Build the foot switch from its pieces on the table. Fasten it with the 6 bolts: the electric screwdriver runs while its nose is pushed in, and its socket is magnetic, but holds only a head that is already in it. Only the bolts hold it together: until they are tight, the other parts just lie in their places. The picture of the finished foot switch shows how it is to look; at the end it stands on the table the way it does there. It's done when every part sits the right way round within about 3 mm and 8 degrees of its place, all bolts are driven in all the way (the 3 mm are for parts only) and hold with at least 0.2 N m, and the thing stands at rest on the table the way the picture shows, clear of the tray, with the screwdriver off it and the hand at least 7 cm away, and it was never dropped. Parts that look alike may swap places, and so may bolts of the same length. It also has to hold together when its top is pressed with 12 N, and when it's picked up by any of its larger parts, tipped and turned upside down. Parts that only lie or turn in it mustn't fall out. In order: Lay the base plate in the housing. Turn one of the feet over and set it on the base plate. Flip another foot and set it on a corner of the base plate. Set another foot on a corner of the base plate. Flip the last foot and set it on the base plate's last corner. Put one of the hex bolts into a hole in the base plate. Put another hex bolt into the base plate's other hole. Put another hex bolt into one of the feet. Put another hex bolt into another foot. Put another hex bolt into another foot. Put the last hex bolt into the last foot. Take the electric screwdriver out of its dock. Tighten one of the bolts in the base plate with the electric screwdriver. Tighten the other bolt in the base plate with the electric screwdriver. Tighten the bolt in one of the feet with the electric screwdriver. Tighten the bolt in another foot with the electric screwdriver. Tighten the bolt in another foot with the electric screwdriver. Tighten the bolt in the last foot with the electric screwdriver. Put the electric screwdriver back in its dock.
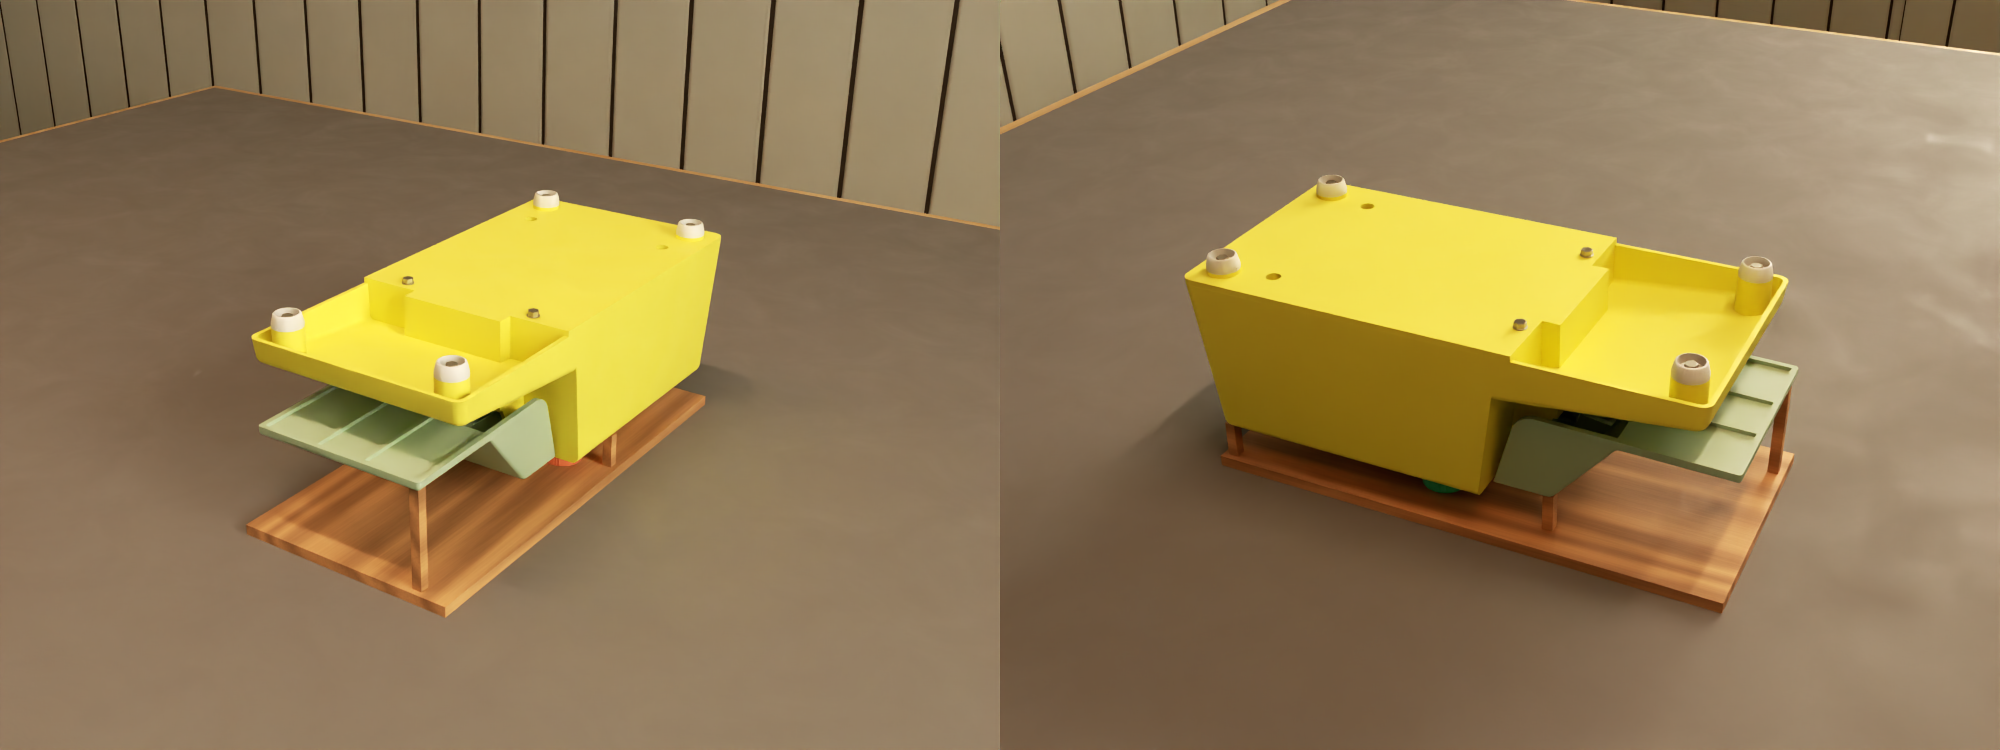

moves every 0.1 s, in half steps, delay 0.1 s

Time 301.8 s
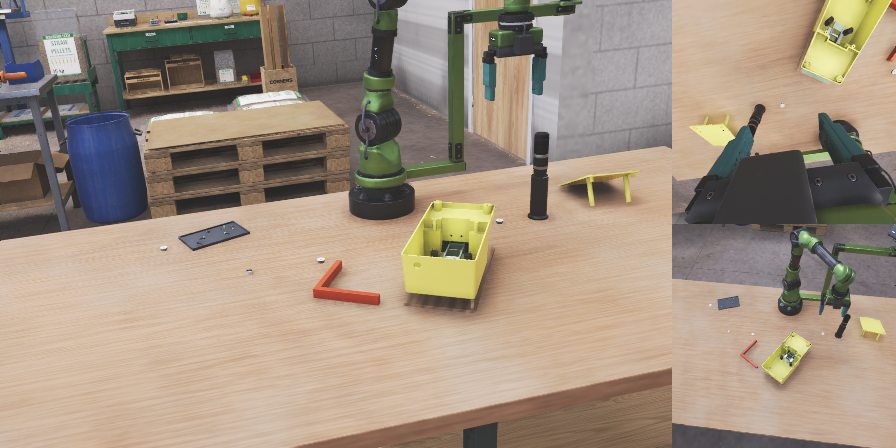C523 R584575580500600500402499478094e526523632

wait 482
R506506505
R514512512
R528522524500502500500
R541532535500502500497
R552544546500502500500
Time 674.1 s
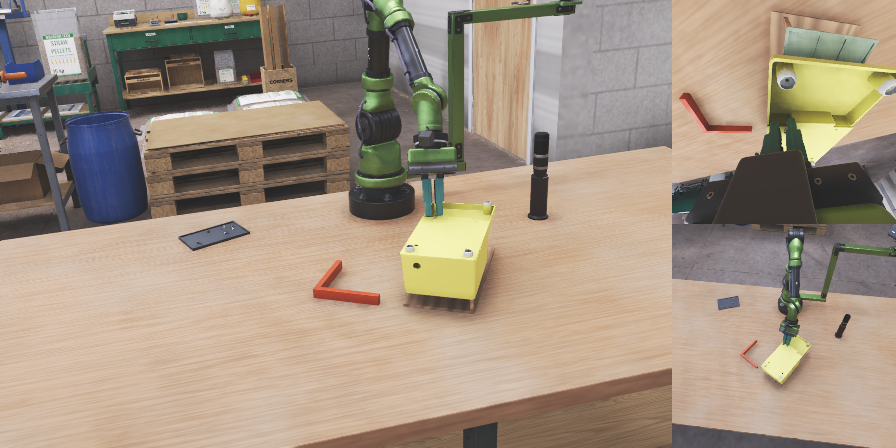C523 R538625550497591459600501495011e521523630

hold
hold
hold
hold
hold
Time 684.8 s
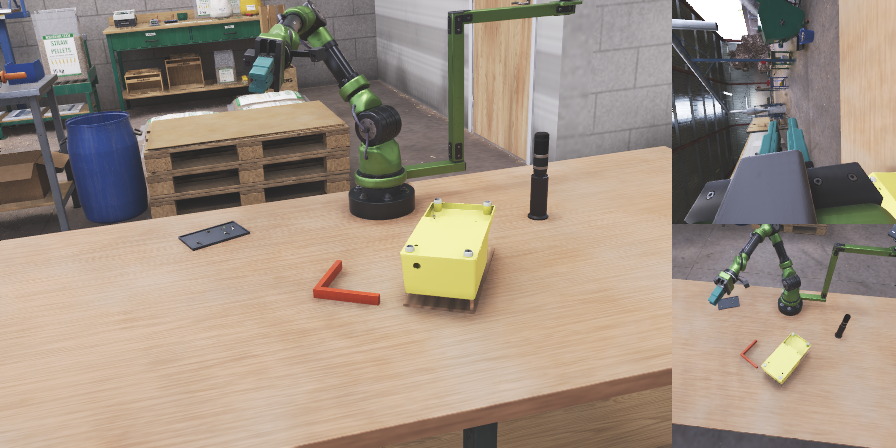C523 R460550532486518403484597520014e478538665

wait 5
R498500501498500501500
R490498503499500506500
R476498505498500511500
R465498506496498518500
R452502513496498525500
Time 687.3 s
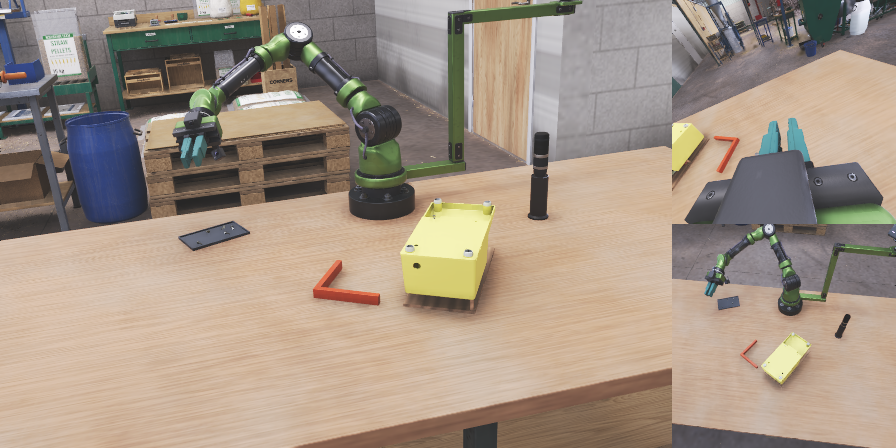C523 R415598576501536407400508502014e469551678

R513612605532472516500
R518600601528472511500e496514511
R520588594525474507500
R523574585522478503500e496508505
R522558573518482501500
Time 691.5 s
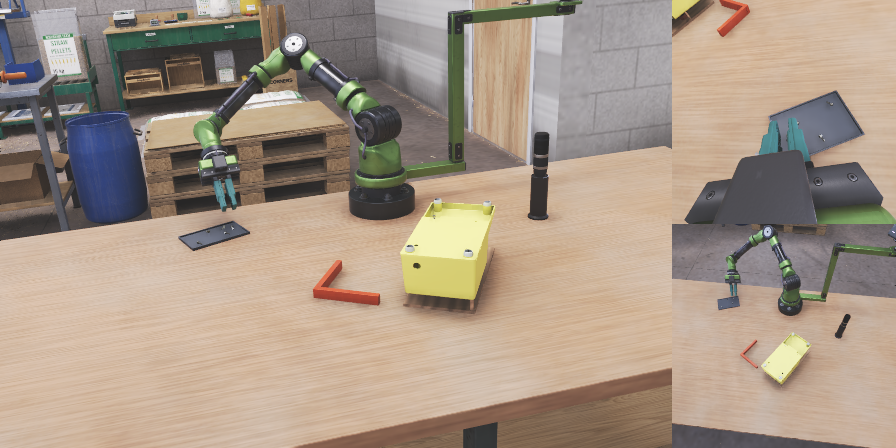C523 R423639618525569432407499464014e468558683

R501532502500496500503e487530512
R501536502500494500500
R501536502500494500500
R501530502500496500496
R500524503
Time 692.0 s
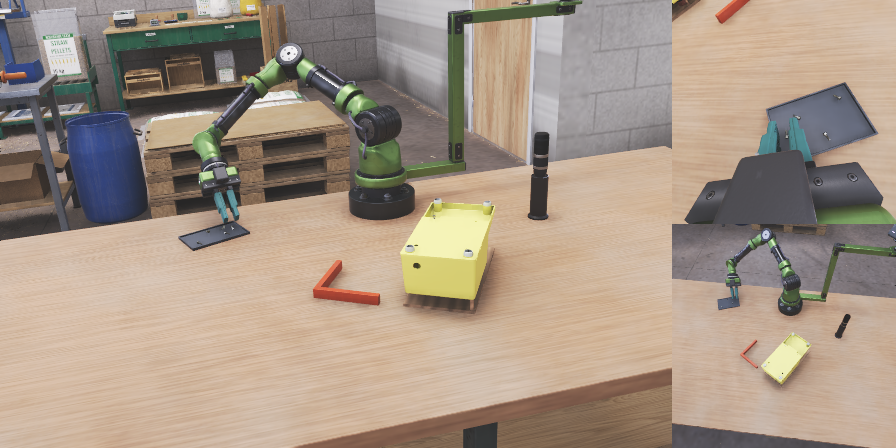C523 R423647618529569433408500460017e465565685

R498514501
R500506500
R500502500
hold
hold
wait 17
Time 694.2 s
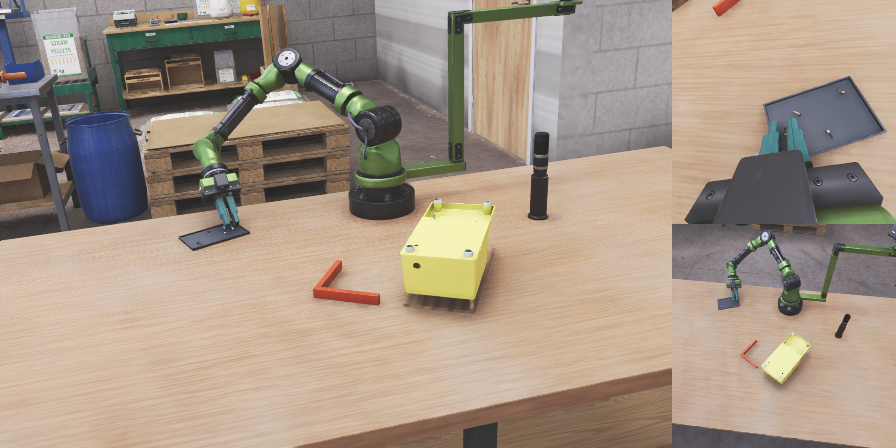C523 R423650619529569433409500459013e463567685

hold
hold
hold
R500502500500500500487
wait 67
R500500500
R500494500
R504484495500498503500
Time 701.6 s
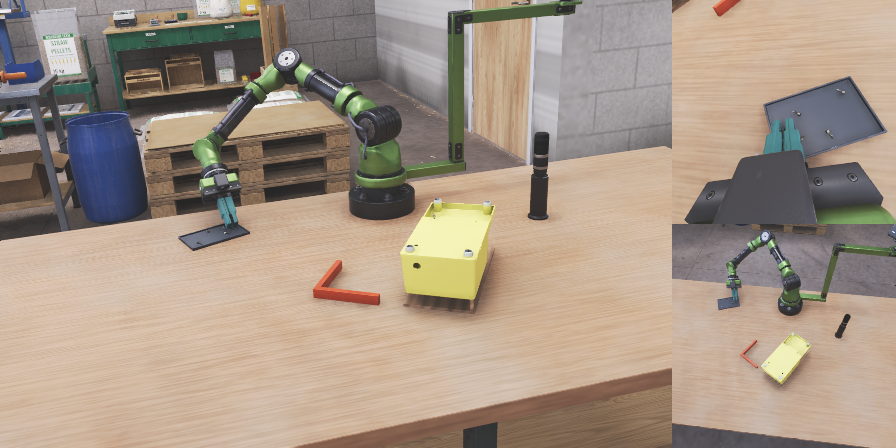C523 R423650619530569433409500459006e463567685

R509470486499498506500
R518456474500496507500
R527442463501492512500
R535434454499490516500
R539432449499490516500e539440479
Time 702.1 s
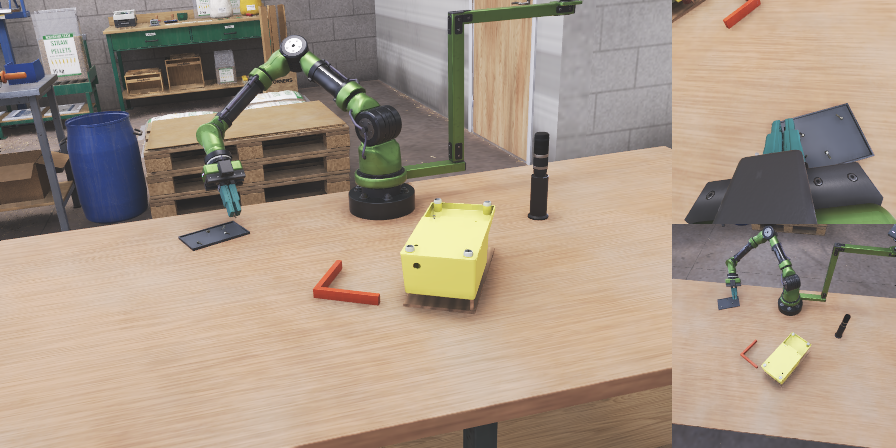C523 R428639612527571435411493455006e468559684

R542430446499488516500
R543428443499488516500
R543426443498488517500
R543426443499488518500e549446469
R543426443500488517500
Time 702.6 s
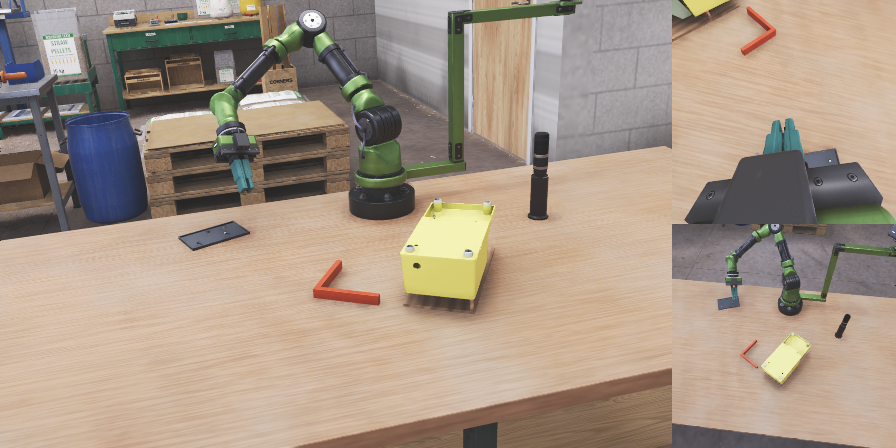C523 R440619597522575437419478446006e479544678

R543426443500488517500
R544426442499488516500
R544426445499486516500
R543430443500486517500
R545438439502484519500
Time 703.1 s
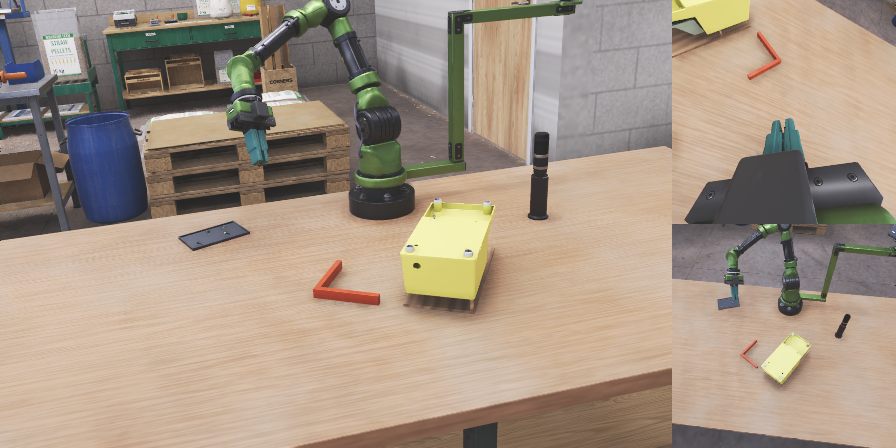C523 R451599582516578440430466437006e493532669

R548452434500482520500
R550468433499478523500
R555484429500474527500
R558498424501470532500
R563506423501470532500
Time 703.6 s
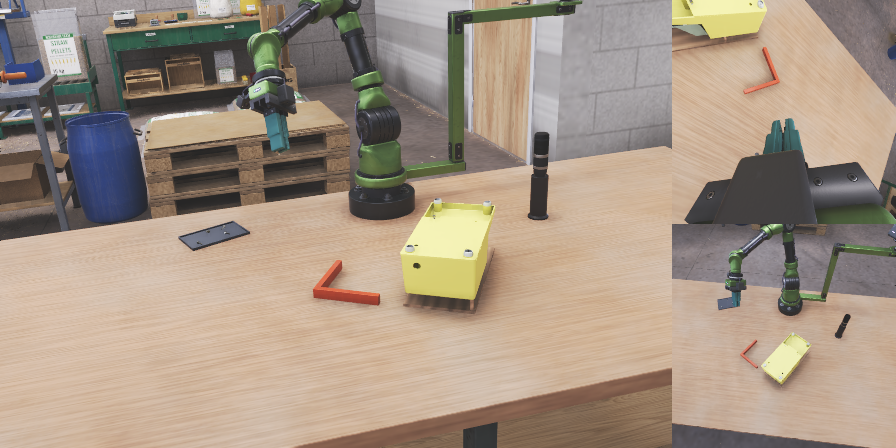C523 R465590563510582444454454424006e500527661

R564508425503468530500
R567510433503468530500
R575508444503468530500
R582508456504466529500
R589506469504466529500
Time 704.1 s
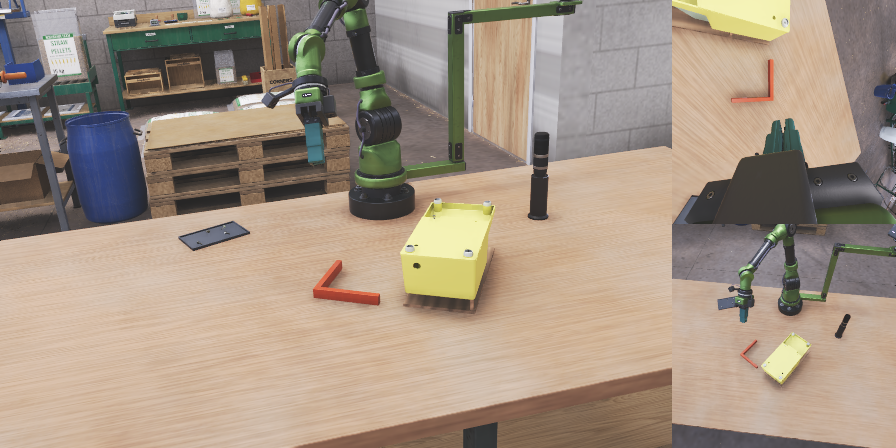C523 R484592545502586449493449414006e505523648

R592506476507466530500
R596506481507466530500
R598508484507468527500
R598514487507468527500
R595522494509470526500
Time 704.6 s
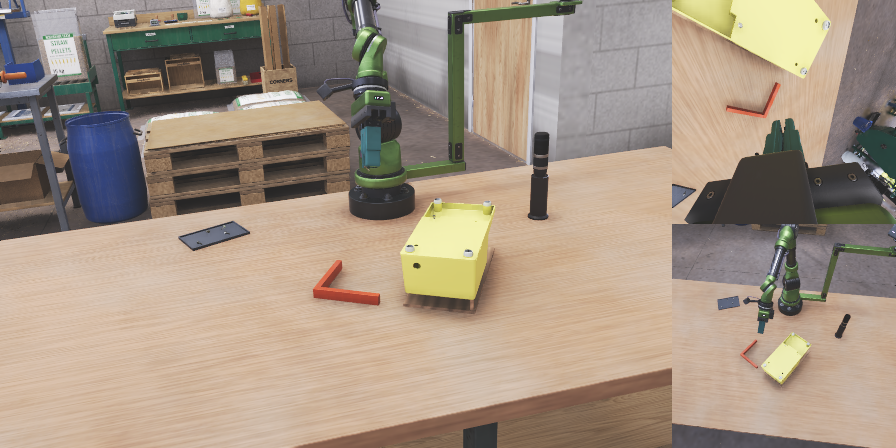C523 R510595539493588454534458416006e510522642

R593532501509472523500
R591540505509474523500
R590546510511476522500
R590548513513476520500
R588546514513476520500
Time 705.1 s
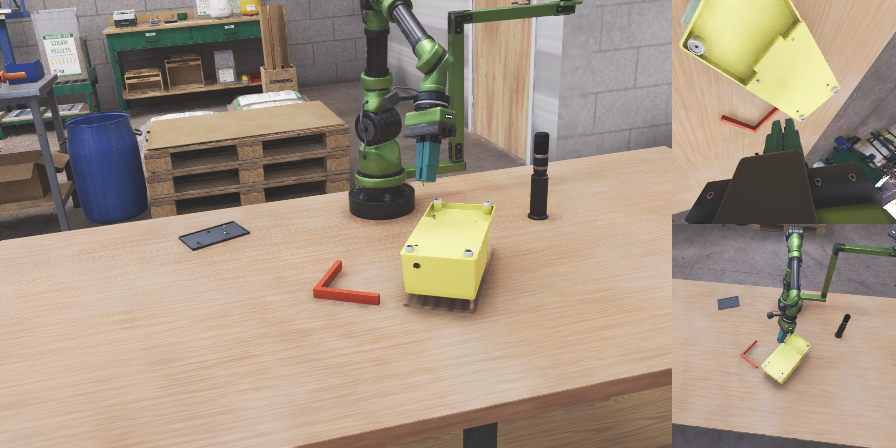C523 R536605541484590460562477425006e520522632

R585546514512476519500
R581548512512478519500
R569548509510482517500
R553542508508484511500
R535532504505490506500
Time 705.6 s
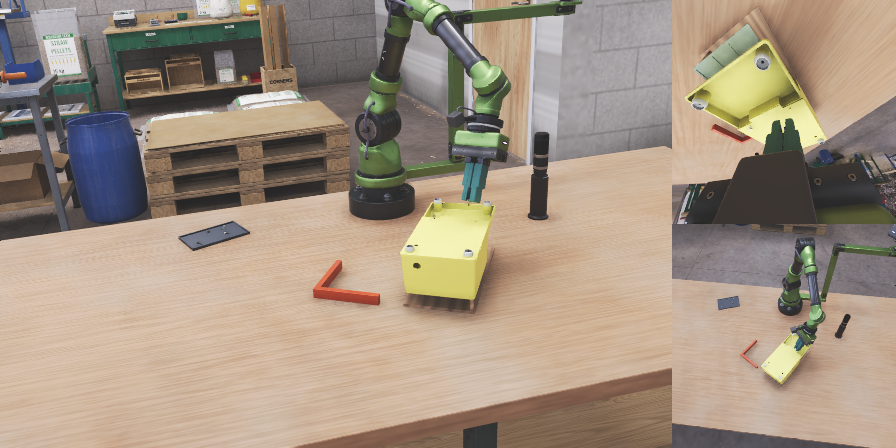C523 R556618544475591465578497437006e535526622

R518522501502494503500
R507512500
R503506500
hold
hold
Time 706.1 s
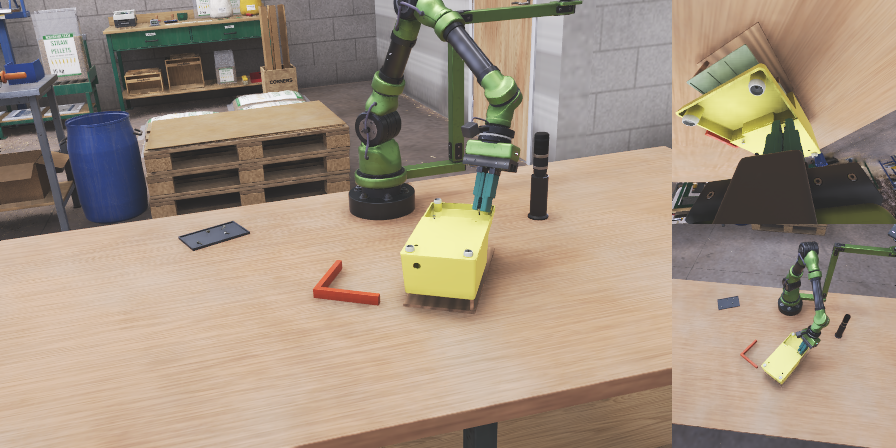C523 R560622544475591466580500441006e539528619

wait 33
R499500498
R496502498
R495504496
R494504495
R494506492
R494506492
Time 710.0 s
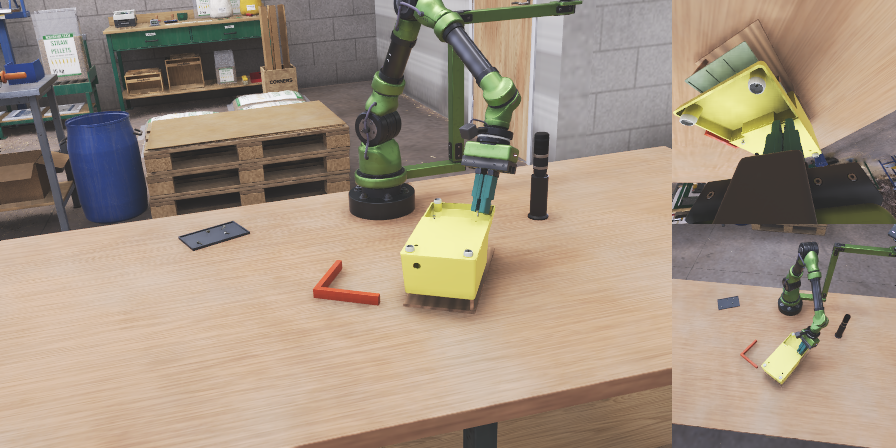C523 R559623543475591466580500441006e539528618

R496508495
R499508498
R499506498
R500504500
R500504500
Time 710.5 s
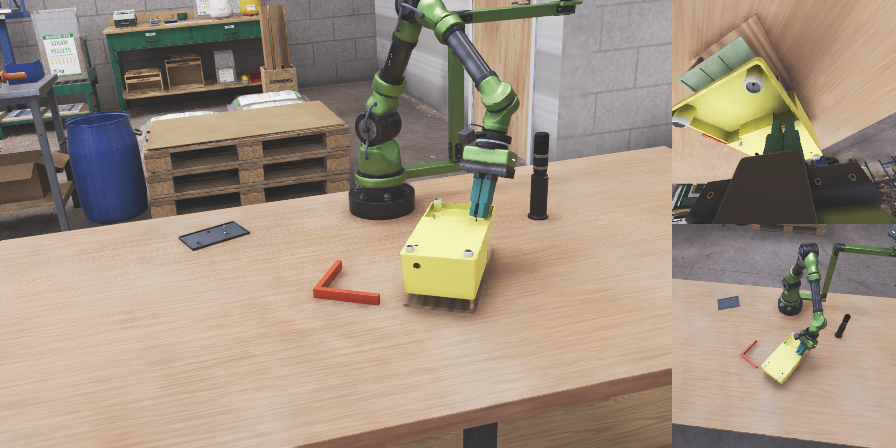C523 R558624542475591466580500441006e540529617

R500504500
hold
hold
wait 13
R500500500501500502515
R500500500501500502505
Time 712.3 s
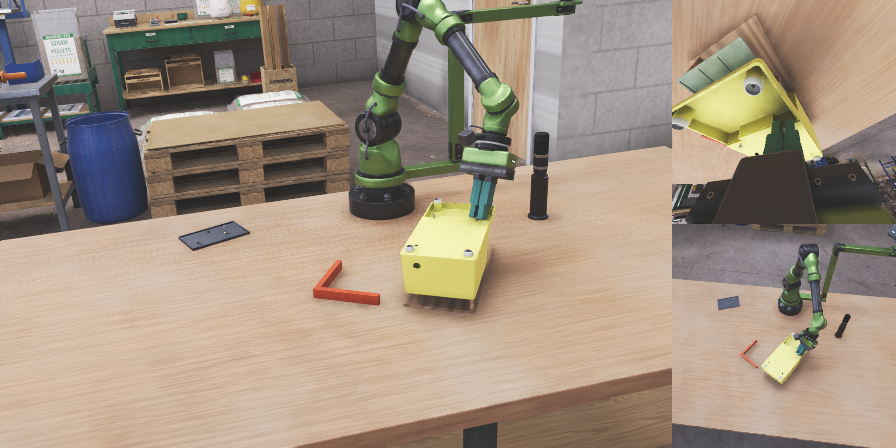C523 R558625542475591466580500441006e540529617

hold
hold
hold
hold
hold
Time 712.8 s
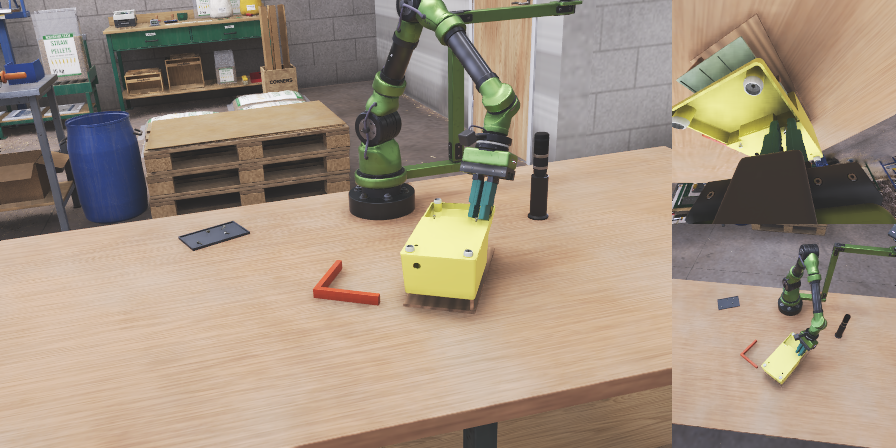C523 R558625542474591466580501441011e541529617

hold
hold
hold
hold
hold
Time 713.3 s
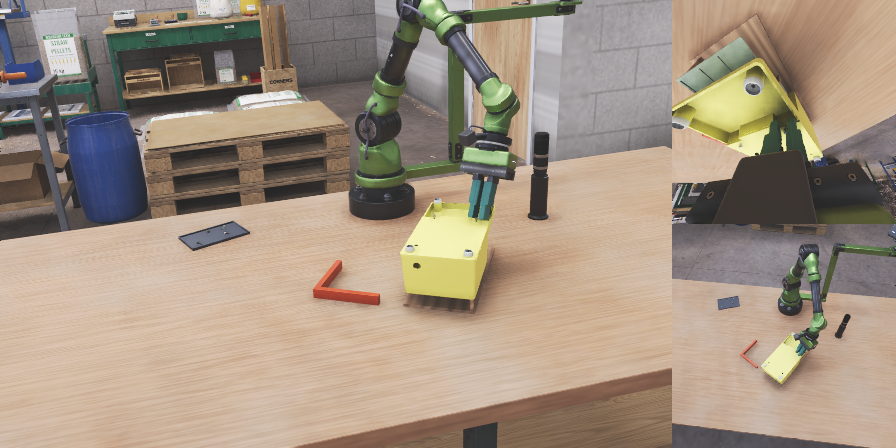C523 R558625542474591466580501441011e541529617

hold
hold
hold
hold
hold
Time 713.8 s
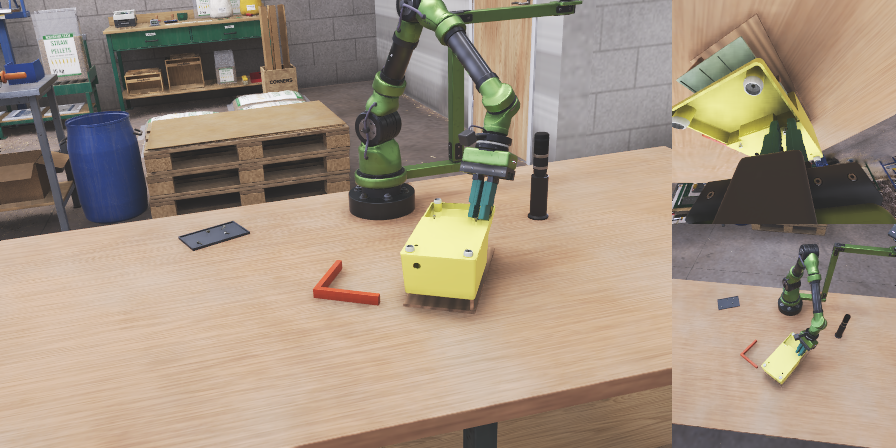C523 R558625542474591466580501441011e541529617

hold
hold
hold
hold
hold
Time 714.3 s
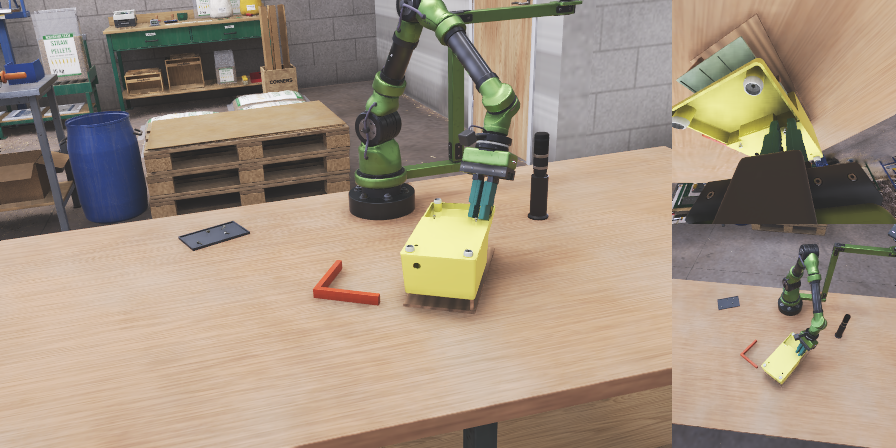C523 R558625542474591466580501441011e541529617

hold
hold
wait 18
R500496500
R500490500500500500509
R497482502503496498500
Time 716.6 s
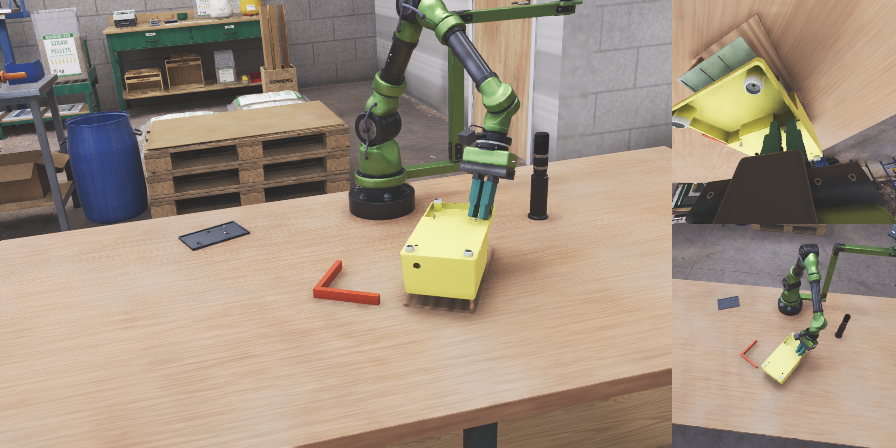C523 R558624542474591466580501441011e540529617

R492478506508492497534
R482476513517486492500
R476478518526478488540
R468488521528474484534
R469500523527472483528
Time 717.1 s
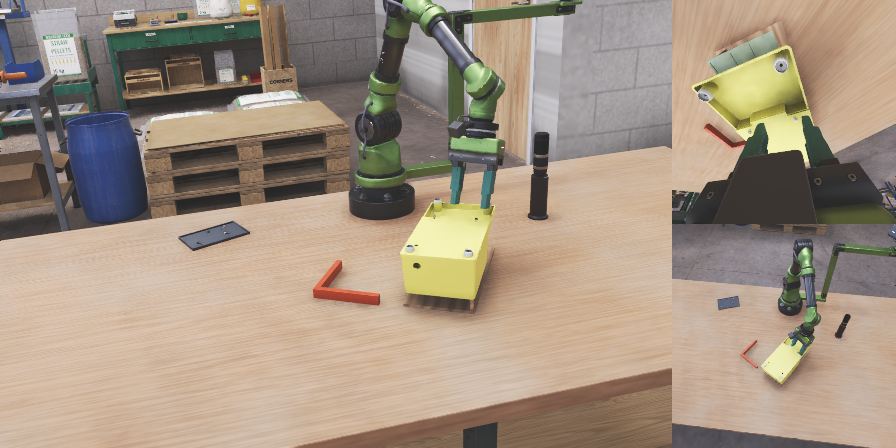C523 R554619545485596477588503452057e533526619

R476512518520476487500
R486520511514484492500
R492522506508492497500
R497518502
R500512500
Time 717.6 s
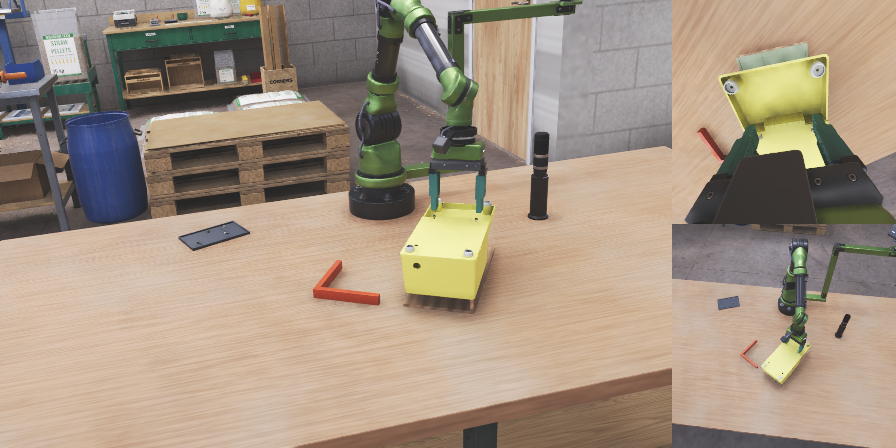C523 R549623549496599490594501466077e529526618

hold
hold
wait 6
R500500500502500499500
hold
hold
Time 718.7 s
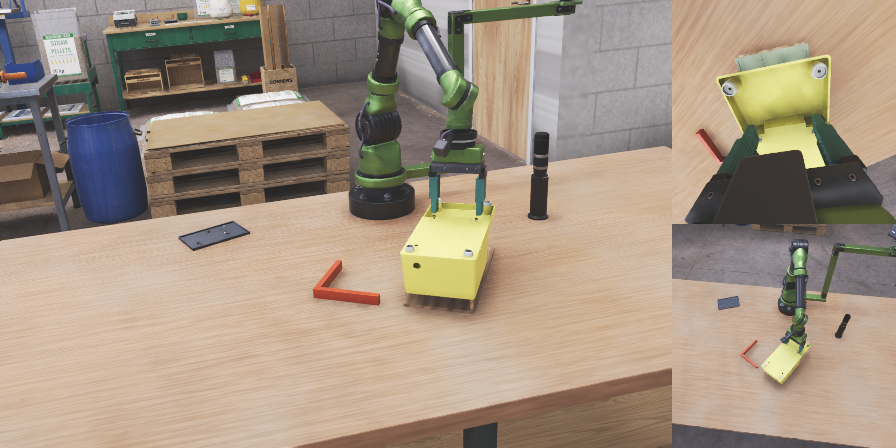C523 R549624549496599490594500466077e529526617

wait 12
R500502500
R500504500500500500503
R500508503
R500508503500500500497
R501508502
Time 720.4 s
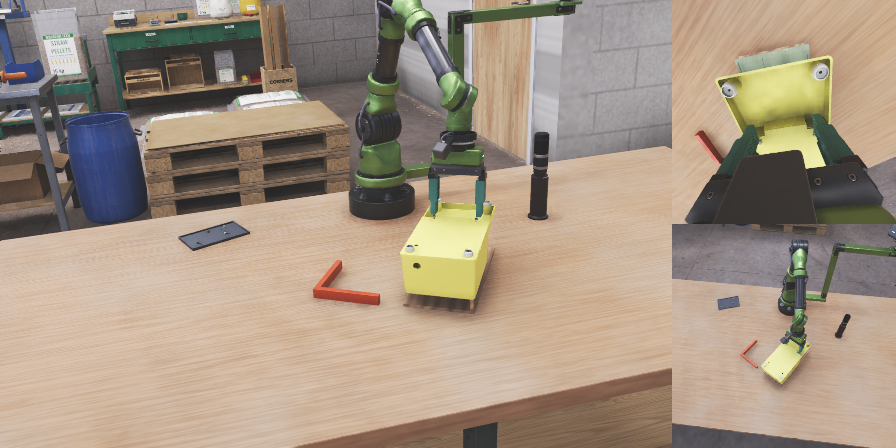C523 R549625549496599490594500466080e529526617

R501508502499502498497
R502508503
R501506502500502500497
R500502500500500500500
R500500500
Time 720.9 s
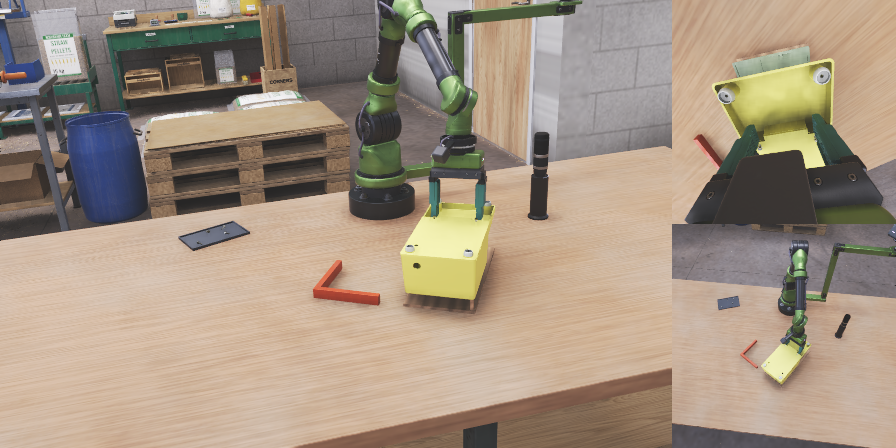C523 R550627549496599490594500465077e530526616

hold
R500500500500500500497
hold
R500500500500500500497
hold
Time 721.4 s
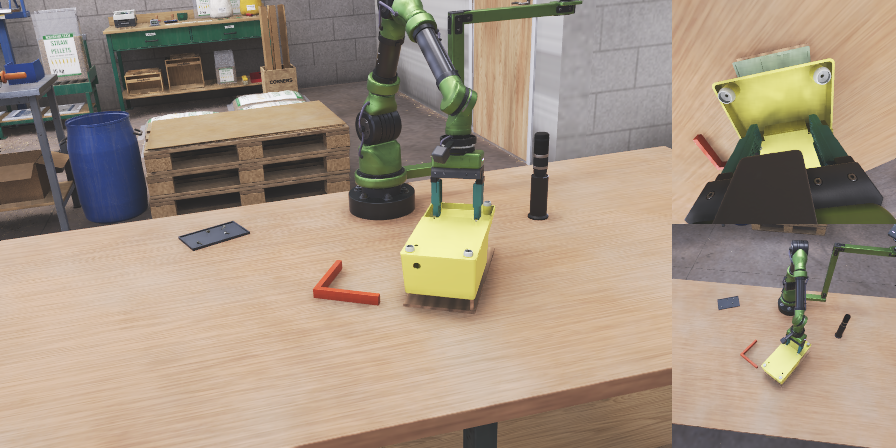C523 R550627549497599490594500465066e530526616

R500500500500500500497
hold
R500500500500500500497
hold
R500500500500500500497
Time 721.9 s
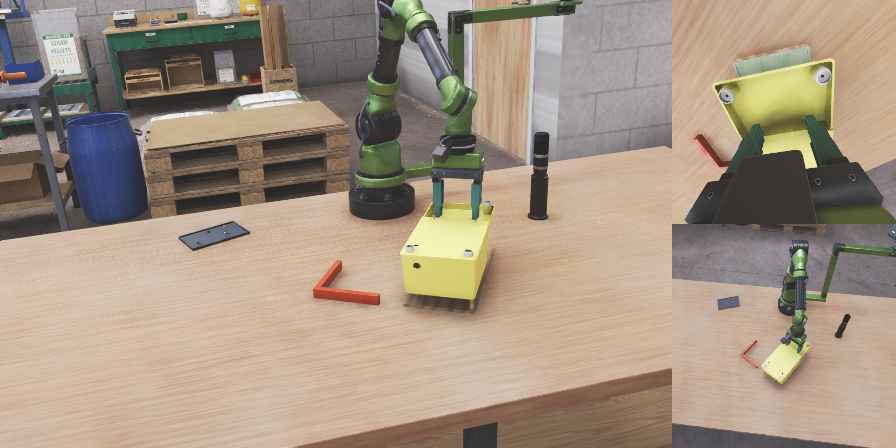C523 R549627549497599490594500465062e530526616

hold
hold
hold
hold
hold
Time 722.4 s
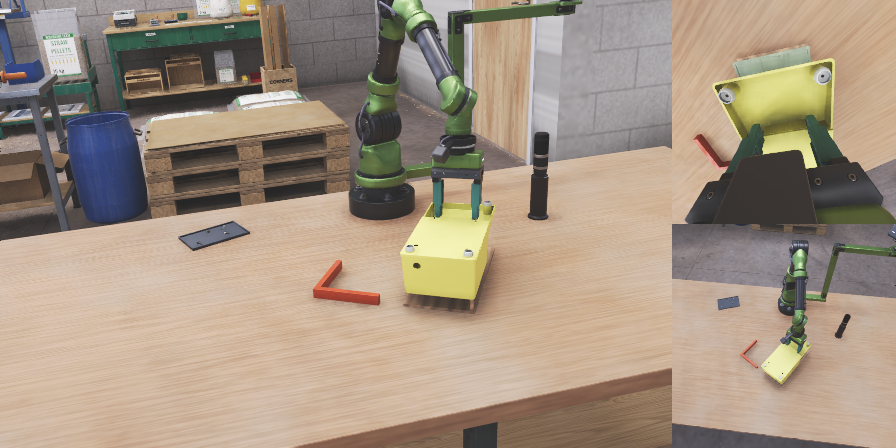C523 R549627549497599490594500465062e530526616

hold
hold
hold
hold
hold
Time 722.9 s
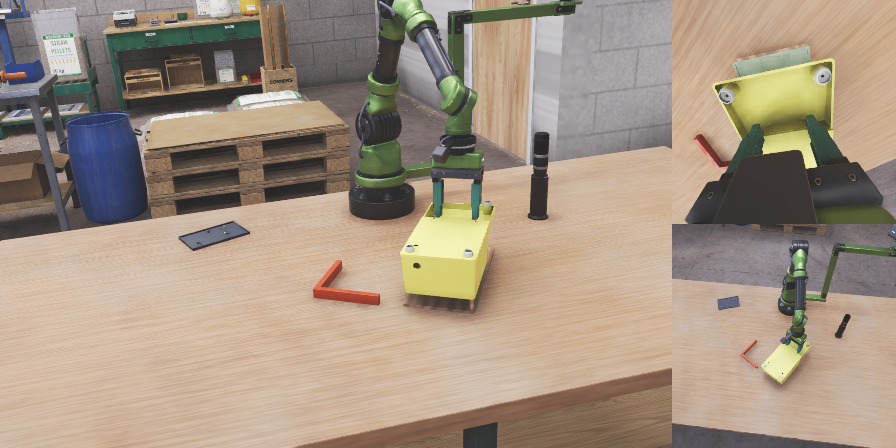C523 R549627549497599490594500465062e530526616

hold
hold
hold
hold
hold
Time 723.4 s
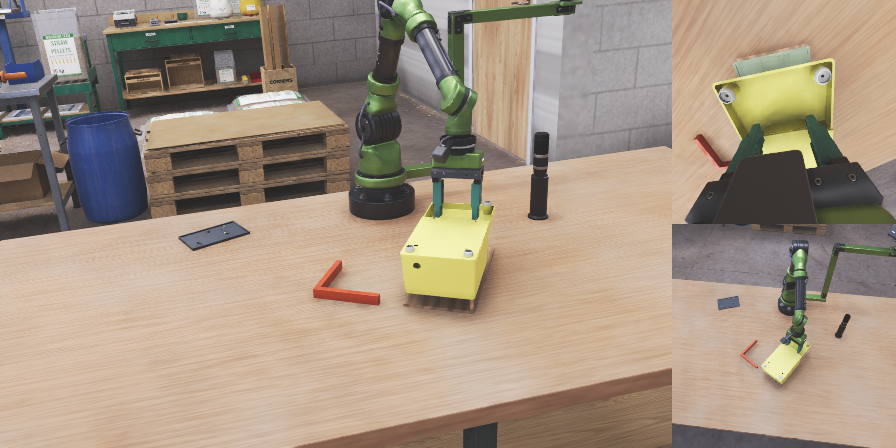C523 R549627549497599490594500465062e530526616

hold
hold
hold
hold
hold
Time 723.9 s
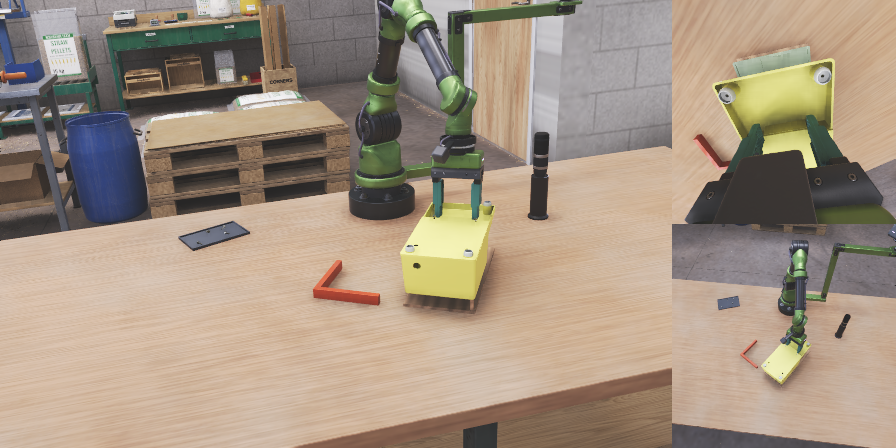C523 R549627549497599490594500465062e530526616

hold
hold
hold
R501500502502500499500
hold
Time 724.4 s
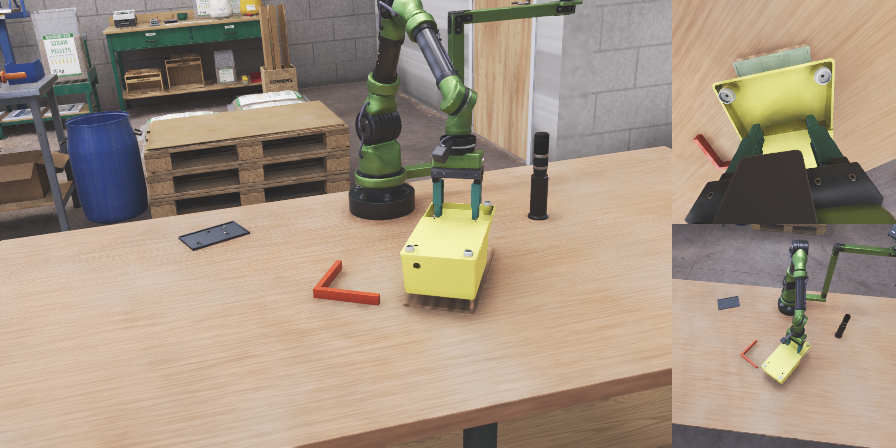C523 R549627549497599490594500465062e530526616

hold
hold
R501500502502500499500
hold
hold
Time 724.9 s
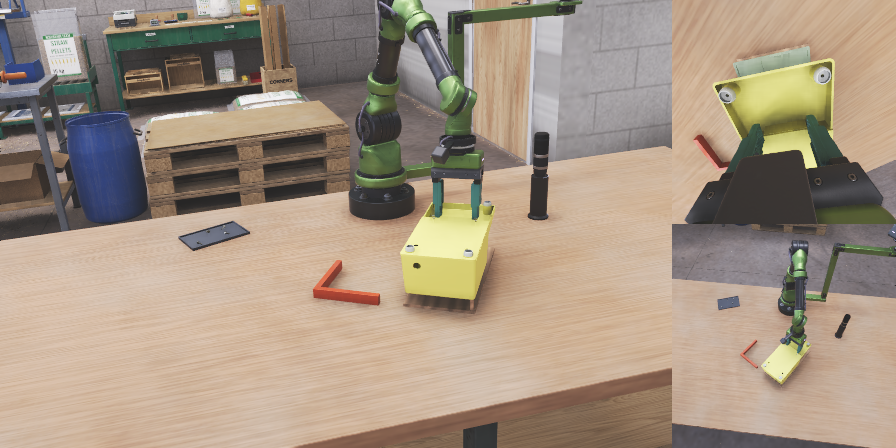C523 R549627549497600491594500465062e530526616

hold
hold
hold
hold
hold
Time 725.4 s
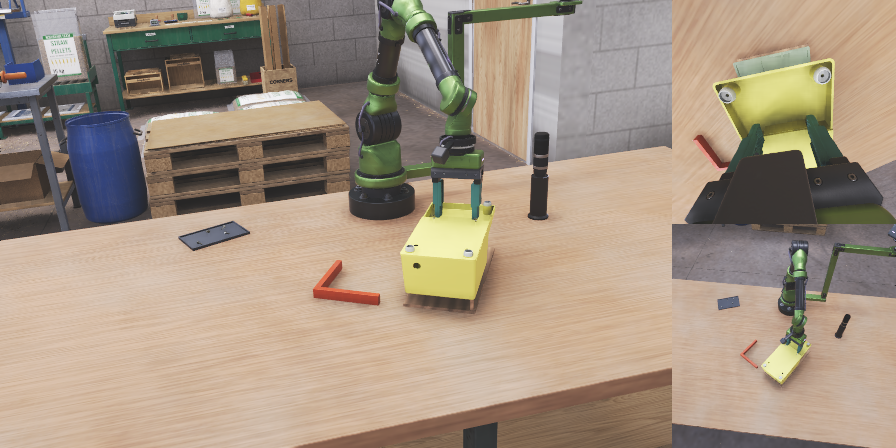C523 R549627549497600491594500465062e530527616

hold
hold
hold
hold
hold
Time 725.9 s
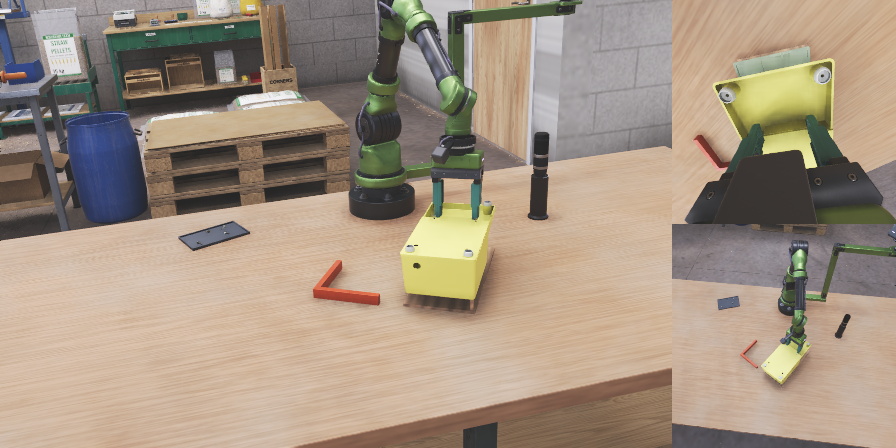C523 R549627549497600491594500465062e530527616

hold
hold
hold
hold
hold
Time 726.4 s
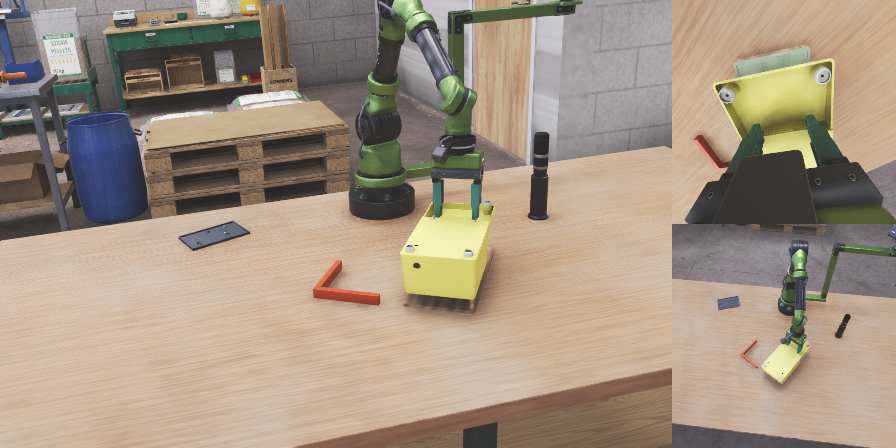C523 R549627549497600491594500465062e530527616

hold
hold
hold
hold
hold
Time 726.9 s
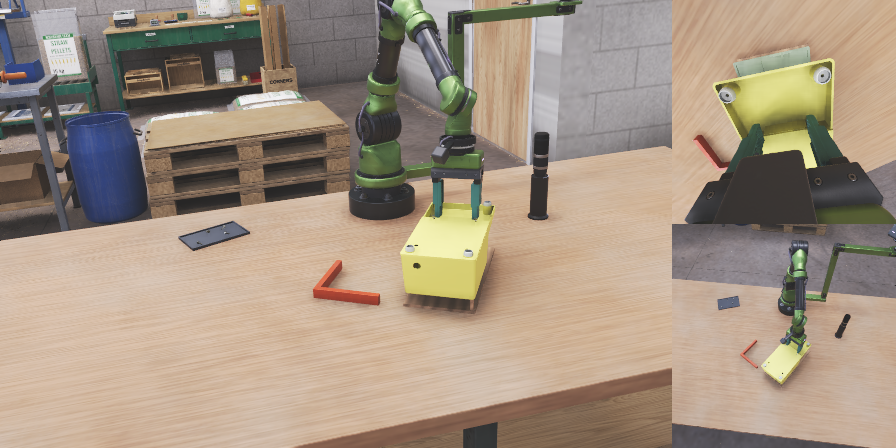C523 R549627549497600491594500465062e530527616

R501498502
hold
R502498503
hold
hold
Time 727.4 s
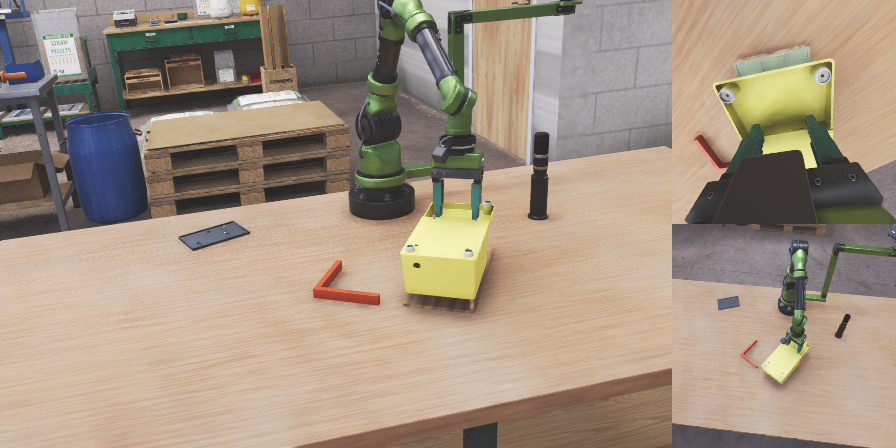C523 R550627550497600491594500465062e530526616

R500498500
hold
hold
hold
hold
